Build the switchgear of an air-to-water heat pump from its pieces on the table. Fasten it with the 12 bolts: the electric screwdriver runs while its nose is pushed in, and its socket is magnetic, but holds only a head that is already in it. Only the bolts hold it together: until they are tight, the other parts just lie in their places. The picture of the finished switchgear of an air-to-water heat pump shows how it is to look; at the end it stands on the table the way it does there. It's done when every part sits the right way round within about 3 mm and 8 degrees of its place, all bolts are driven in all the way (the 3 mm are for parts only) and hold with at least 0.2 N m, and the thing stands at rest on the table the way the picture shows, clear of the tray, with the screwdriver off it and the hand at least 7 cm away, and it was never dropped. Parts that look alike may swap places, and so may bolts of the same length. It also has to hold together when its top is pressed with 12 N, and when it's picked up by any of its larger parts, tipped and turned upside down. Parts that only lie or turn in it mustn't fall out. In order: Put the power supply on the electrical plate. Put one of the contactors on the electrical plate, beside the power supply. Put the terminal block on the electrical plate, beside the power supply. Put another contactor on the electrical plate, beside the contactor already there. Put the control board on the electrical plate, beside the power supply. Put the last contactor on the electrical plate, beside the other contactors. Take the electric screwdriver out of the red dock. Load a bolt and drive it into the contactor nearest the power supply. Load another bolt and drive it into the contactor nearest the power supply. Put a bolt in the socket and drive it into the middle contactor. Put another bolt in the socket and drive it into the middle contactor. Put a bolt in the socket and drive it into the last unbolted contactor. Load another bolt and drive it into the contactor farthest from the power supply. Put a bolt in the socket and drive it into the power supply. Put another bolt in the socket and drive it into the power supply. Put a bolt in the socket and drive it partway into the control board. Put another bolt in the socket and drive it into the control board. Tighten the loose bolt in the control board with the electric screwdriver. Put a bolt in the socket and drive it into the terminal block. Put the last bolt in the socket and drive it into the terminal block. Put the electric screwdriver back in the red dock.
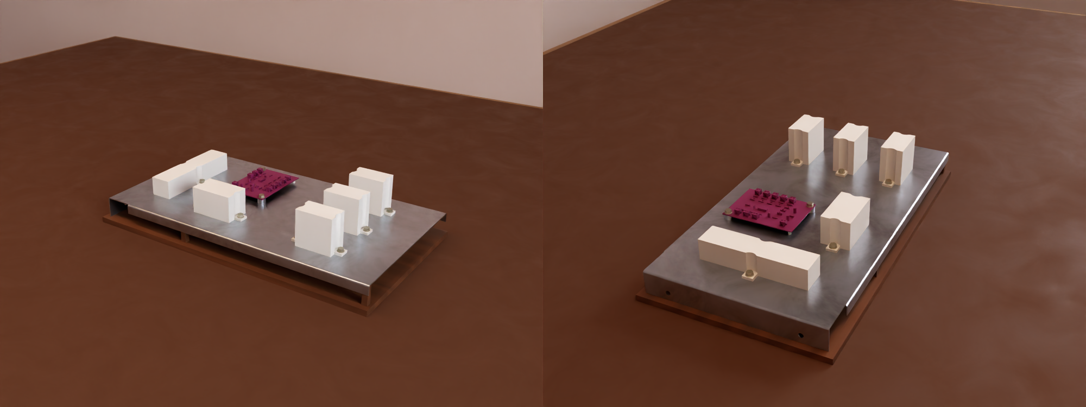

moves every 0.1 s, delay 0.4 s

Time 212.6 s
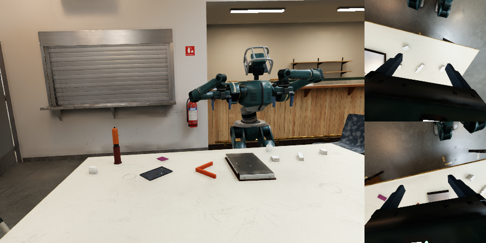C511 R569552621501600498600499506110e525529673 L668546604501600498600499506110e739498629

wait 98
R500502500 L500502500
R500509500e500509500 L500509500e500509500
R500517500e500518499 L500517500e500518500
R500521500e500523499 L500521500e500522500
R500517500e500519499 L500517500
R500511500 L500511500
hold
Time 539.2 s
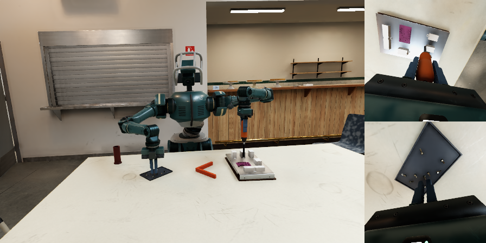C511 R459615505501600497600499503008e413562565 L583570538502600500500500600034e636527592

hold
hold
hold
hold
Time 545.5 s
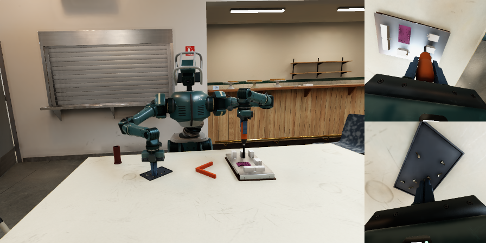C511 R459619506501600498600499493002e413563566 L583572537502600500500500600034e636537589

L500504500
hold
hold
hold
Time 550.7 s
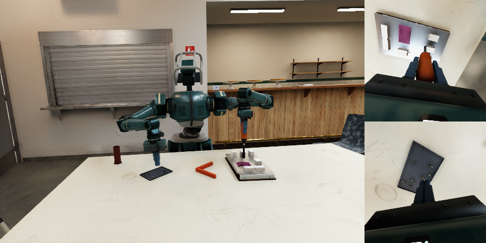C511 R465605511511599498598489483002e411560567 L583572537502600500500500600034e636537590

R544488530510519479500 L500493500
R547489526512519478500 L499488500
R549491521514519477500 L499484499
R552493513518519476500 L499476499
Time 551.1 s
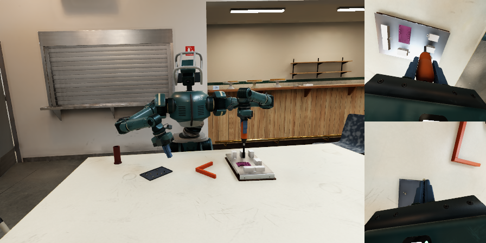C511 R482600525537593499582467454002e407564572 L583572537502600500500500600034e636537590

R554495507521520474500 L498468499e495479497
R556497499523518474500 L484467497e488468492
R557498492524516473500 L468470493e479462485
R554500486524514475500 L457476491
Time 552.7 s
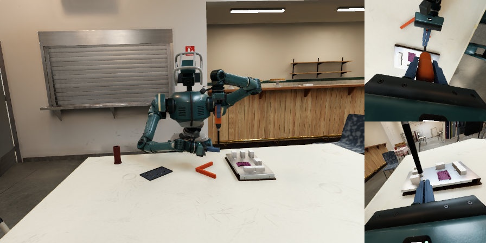C511 R548596530598519504504500400002e438597576 L545548530502600501500499600034e607511571

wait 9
R500500500
hold
hold
R500500500
hold
L500500500
L502504500
L503508500
L503508500
L501506500
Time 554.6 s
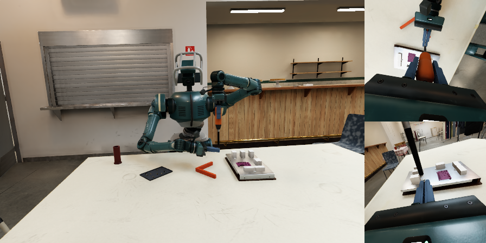C511 R548596530598520504504500400002e438597576 L545549530502600501500499600034e608512570

L500505500
L500505500
L500506500
R500497500 L500507500
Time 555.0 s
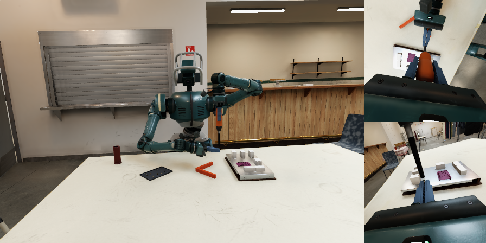C511 R548596530598520504504500400002e438597576 L546551530502600501500499600034e609513571

L500506501
hold
L499503500
hold
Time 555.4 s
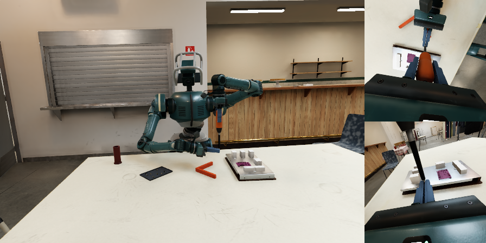C511 R548596530598520504504500400002e438597576 L546553530502600501500499600034e609514570

hold
L500502501
L500499502
L499496501
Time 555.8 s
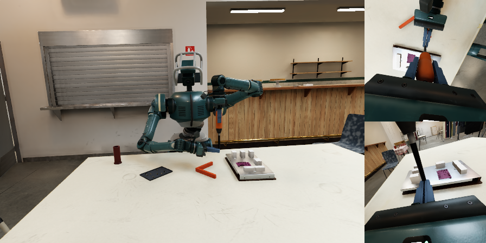C511 R548596530598521504504500400002e438597576 L546554530502600500500500600034e610515570

L499497501
hold
hold
hold
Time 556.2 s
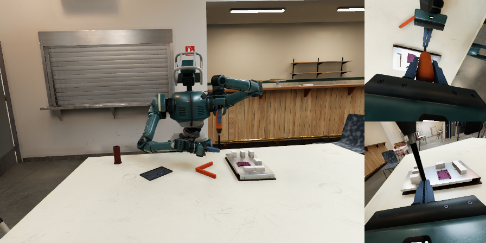C511 R548596530598520504504500400002e437597576 L546554530502600500500500600034e609514570

hold
hold
hold
hold
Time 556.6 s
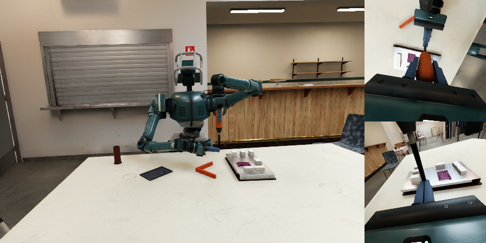C511 R548595530598520504504500400001e438597576 L546553530503600500500500600034e609514570

hold
hold
hold
hold
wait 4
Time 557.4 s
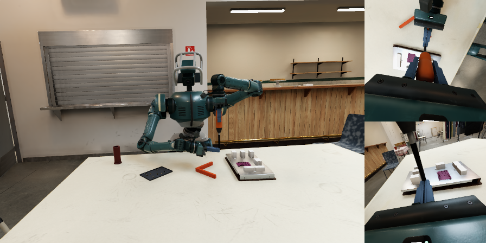C511 R548596530598520504504500400000e438597576 L546553530503600500500500600034e609514570

hold
hold
hold
hold
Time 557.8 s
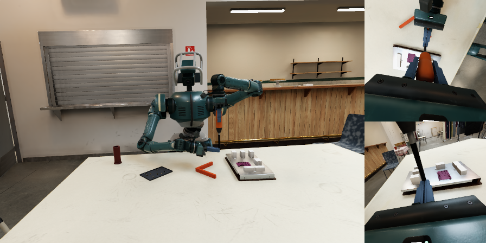C511 R548596530598520504504500400000e438597576 L546553530503600500500500600034e609514570

hold
hold
hold
hold
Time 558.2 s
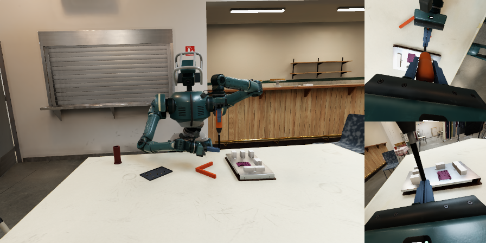C511 R548596530598520504504500400000e438597576 L546553530503600500500500600034e609514570

hold
hold
hold
hold
hold
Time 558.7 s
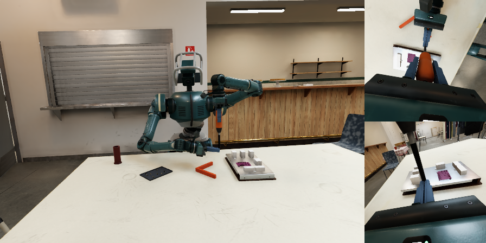C511 R548596530598520504504500400000e438597576 L546553530503600500500500600034e609514570

R500500500500500500515
R500500500500500500508
hold
hold
hold
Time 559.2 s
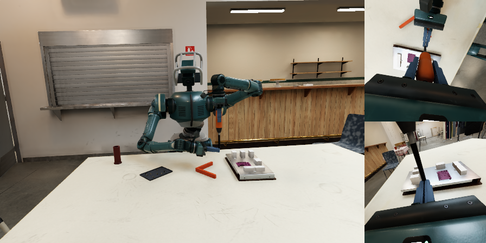C511 R548596530598520504504500400002e438597576 L546553530503600500500500600034e609514570

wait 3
L500495500
L501488501
R496500500 L508485504
R488499500 L520490511
R479499499498500502500 L533496519e529500521
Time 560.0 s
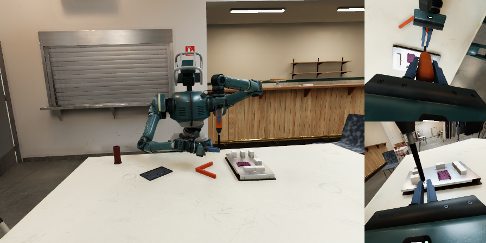C511 R548596530598520504504500400009e438597576 L546553530502600501500499600034e609514570

R474500497493499505500 L542499526
R468503494486496510500 L548499530
R462507491478493515500 L551499529501500500500
R457510488472489520500 L548500526
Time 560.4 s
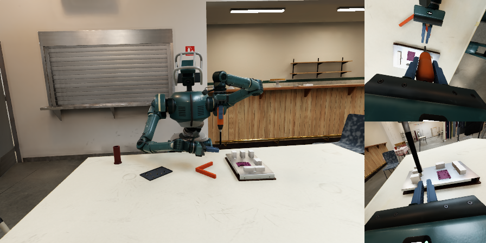C511 R546596530598520504504500400009e436597577 L550549532502600501500499600034e612513573

R451511485468485524500 L542504523
R447510484467481527500 L532510517
R445510485469478527500 L519519508e513510517
R444510484471474527500 L508526501
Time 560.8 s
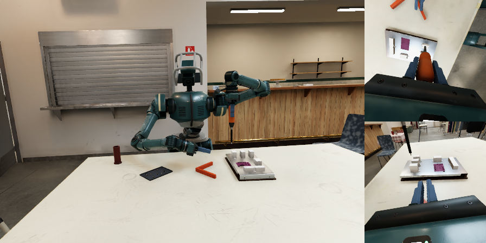C511 R533597528594534504511481402009e426592576 L569549543502600500500500600034e629517587

R445511484474471527500 L501529498
R444511483477469528500 L500529497
R444509484481467528500 L500524496
R445508485484466528500 L500516497
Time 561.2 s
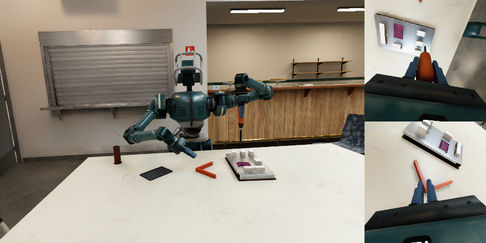C511 R511601521574567502547449428009e417579571 L583554551502600501500499600034e638523598

R446507485488466527500
R452507487492468524500
R461510490496474519500
R473513493498482514500 L500499500
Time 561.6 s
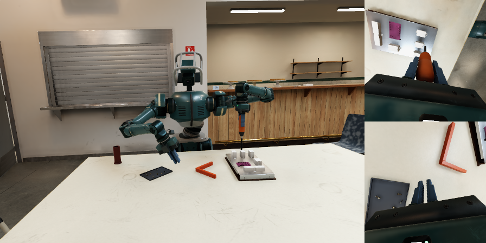C511 R487606514542591501588459476009e414568567 L583566549502600501500499600034e640527599

R485515496499490508500
R495513498499496503500
R499508499
hold
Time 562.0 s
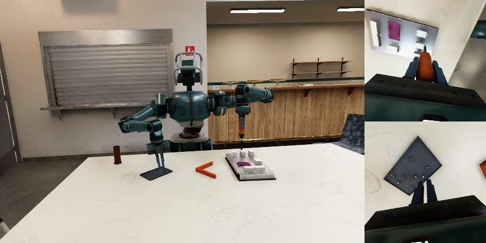C511 R467609508509600499597491523009e414561565 L583568549502600501500499600034e640528599

R501500500500500500500
hold
hold
hold
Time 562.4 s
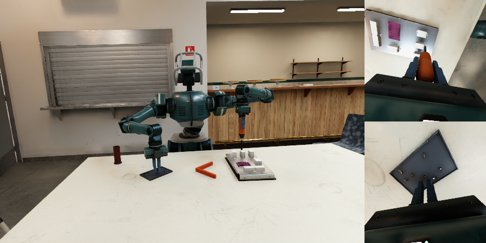C511 R463614507502600499595498532009e414561565 L583568549502600501500499600034e640528599

hold
hold
hold
hold
hold
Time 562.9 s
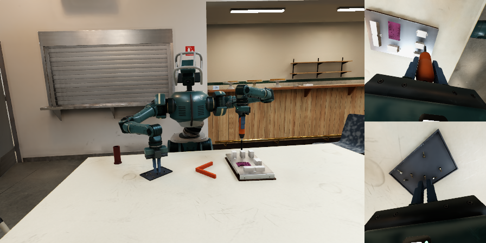C511 R463615507502600499595499532009e414562565 L583568549502600501500499600034e640528599

hold
L499500500
L498502498
L498504497
L499503498
hold
L500500499
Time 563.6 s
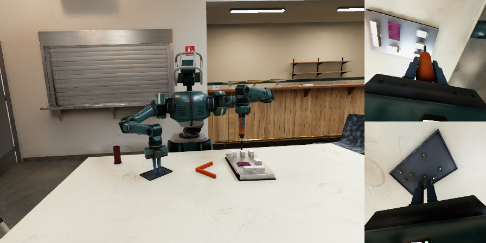C511 R463614507502600499595498532009e414561565 L583568549502600501500499600034e640528599

L500500498
L501500499
L502500501
L501500502
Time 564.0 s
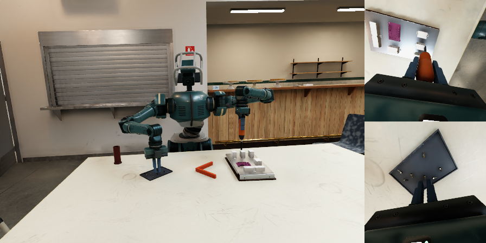C511 R463614507502600499595498532009e414561565 L583569548502600501500499600034e639528598

L499499503
L498499502500500499500
L497499501
L498500499
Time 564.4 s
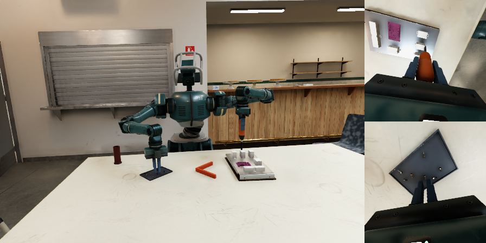C511 R463615507502600499595498532009e414561565 L583570548502600501500499600034e639528598

L499500497
L501500497
hold
L501500500
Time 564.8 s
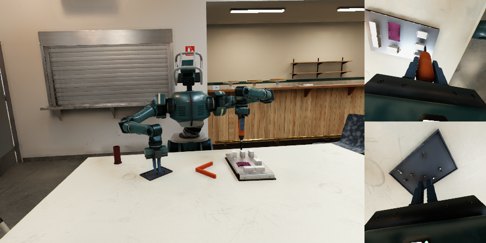C511 R463614507502600499595498532009e414562565 L582570549503600501500499600034e639528598

L500500501
L500501501
L500501501
hold
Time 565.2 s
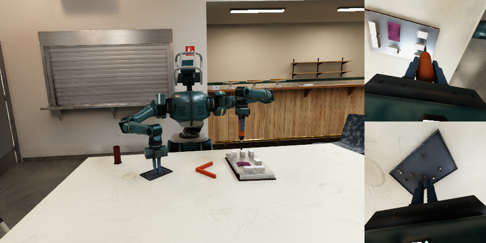C511 R463614507502600499595498532009e414561565 L583570548502600502500498600034e639528597

hold
L500500500
hold
Le498537489
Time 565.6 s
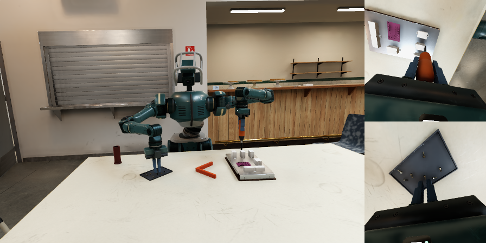C511 R463614507502600499595498532009e414561565 L583571548502600501500499600034e639529598

hold
hold
hold
hold
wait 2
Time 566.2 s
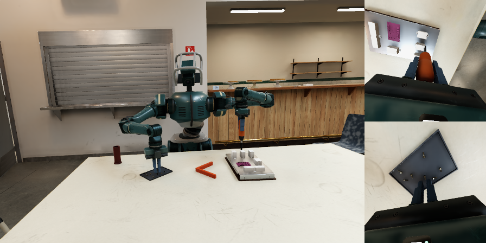C511 R463615507502600499595498532009e414562565 L583571548503600501501499600034e639537595

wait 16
R500503500500501500500 L500502500
R501508500500503500500 L499504500
R501511500500503500500 L499506500
R500510500 L500508500
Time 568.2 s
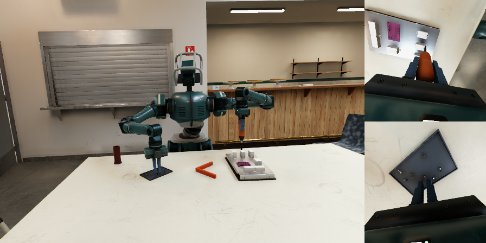C511 R463614507502600499595498532009e414562565 L583571548502600501500499600034e639538595

R500507500 L500507500
L500506500
R500501499
R500500499500500500503
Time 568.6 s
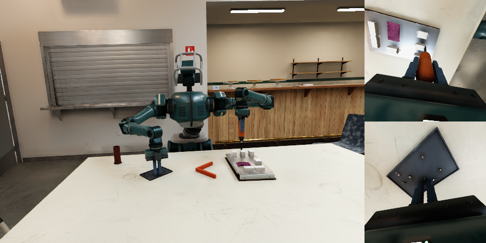C511 R463618507502600498596498529009e415563565 L583572548503600501500499600034e639538595

R500500499500500500503
R500500500500500500495
hold
hold
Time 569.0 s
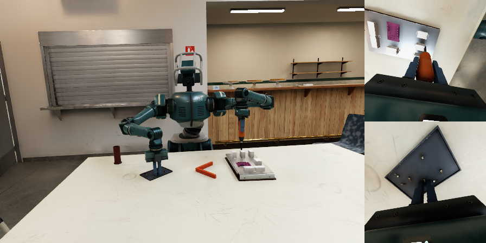C511 R463619507502600498596498529010e415564565 L583572548503600501500499600034e639539595

R500500500
R500500502
R500501502
R500502502
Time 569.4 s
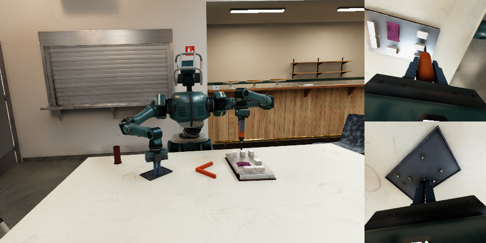C511 R463619507502600498596498529005e415564565 L583572548503600501500499600034e639539595

hold
hold
R500502501501500500495
hold
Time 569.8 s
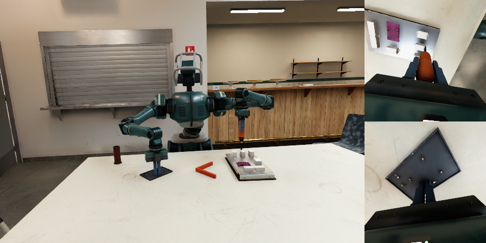C511 R463619508502600498596498529005e414564565 L583572548503600501500499600034e639539595

hold
L500504500
hold
hold
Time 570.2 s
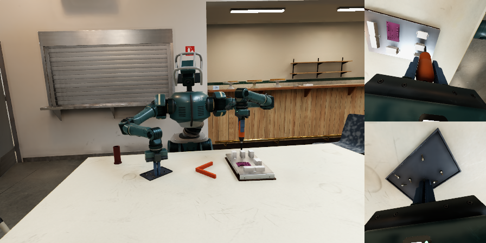C511 R463619508502600498596498529003e414564565 L583572548503600501500499600034e639539595

hold
hold
hold
hold
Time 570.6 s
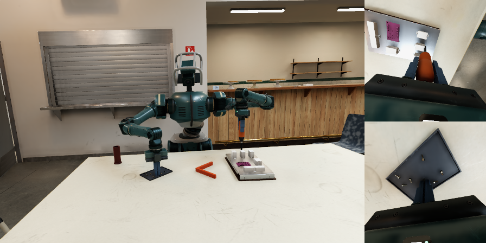C511 R463619508502600499596498529002e414564565 L583572548503600501500499600034e639539595

hold
hold
hold
hold
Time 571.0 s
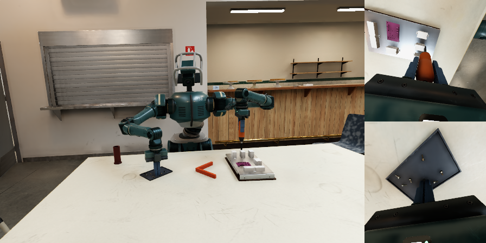C511 R463619508502600499596498529002e414564565 L583572548503600501500499600034e639539595

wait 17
L500501500
L500497500
L500497500
hold
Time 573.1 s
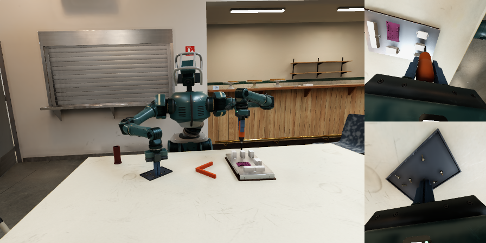C511 R463619508502600499596498529002e414564565 L583572548503600501500499600034e639539595

hold
hold
hold
hold
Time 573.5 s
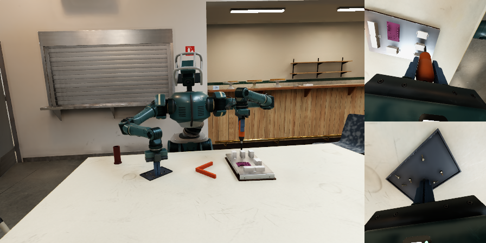C511 R463619508502600499596498529002e414564565 L583572548503600501500499600034e639538595

hold
hold
hold
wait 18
R501501500
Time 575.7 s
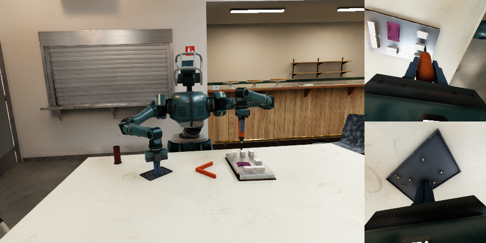C511 R463619508502600499596498529002e414564565 L583572548502600501500499600034e639538595

R501497500
R501490500
R501480500
R503472501500501499500
R512470511500508495500
R524473522501515489500
R533479529503521484500
R538484532506524481500
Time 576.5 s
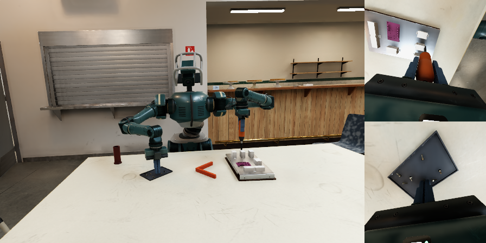C511 R463615508502600499596498529002e414562565 L583572548503600501500499600034e639538595

R539488533508525480500
R540489533509525479500
R540490531511525479500 L500496500
R541490528513524479500 L500493500
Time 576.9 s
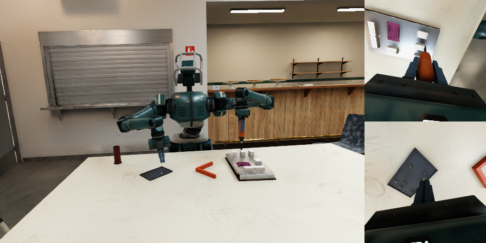C511 R472603516516599498598484510002e410561567 L583572548503600501500499600034e639538595

R542492523515523480500 L500487501
R542494518517522479500 L499482502
R546495512521523477500 L497472501e496484496
R551495506524524475500 L493464498e493474493
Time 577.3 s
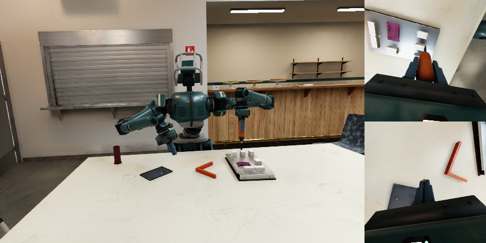C511 R489598530543590500586458471002e407566572 L583572548502600501500499600034e639538595

R553497497528522475500 L480466490e485467484
R554499490530520474500 L467473481e475465475
R552502486531517475500 L458479477e468465471
R549502486530514476500 L454482477
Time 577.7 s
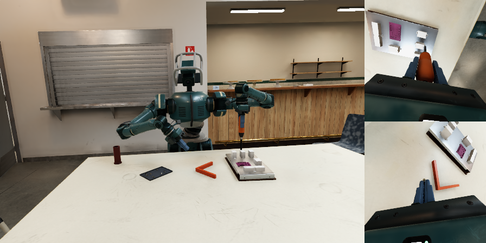C511 R507595538569572502556449434002e408575575 L582564549502600501500499600034e638535594

R541501488525509481500 L454483477e462478470
R534502490518506487500 L455484477e460478475
R526502494510503492500 L461487481e463478483
R521503499505501496500 L468493485
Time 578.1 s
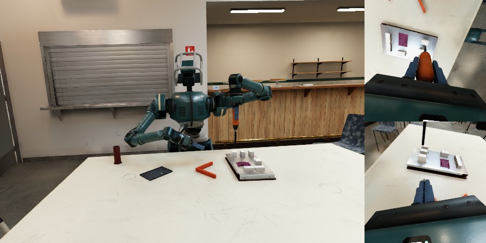C511 R530594535591541504517473405002e420588576 L570552542503600502500498600034e629521585

R512501500 L480502490
R505500500 L490511495
L498510499
hold
